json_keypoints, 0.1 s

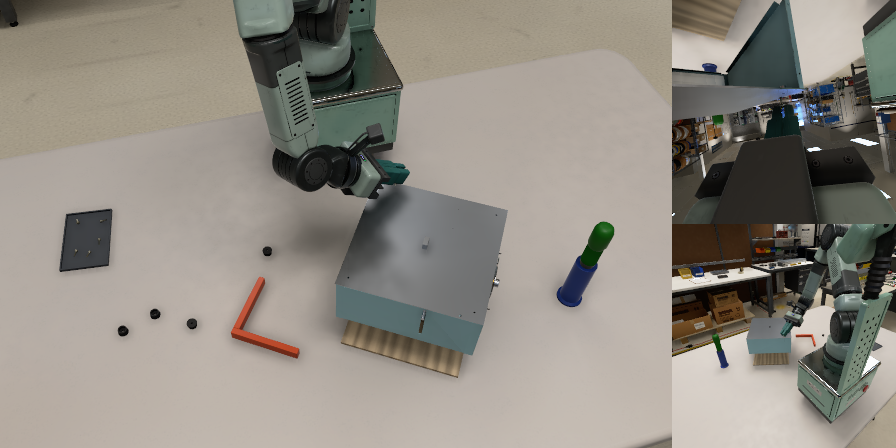R 311 44 224, -18 83 -53, -98 -22 0, 5. Camera 1046 -285 1085, -60 17 -78, 27 96 0
{"arm": {"points": [332.9, -55.5, 287.9, 322.8, 46.4, 224.2, 298.7, 41.1, 224.2]}}

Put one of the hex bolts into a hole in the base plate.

{"arm": {"points": [333.1, -56.8, 284.7, 320.5, 45.8, 223.0, 301.0, 41.5, 223.0]}}
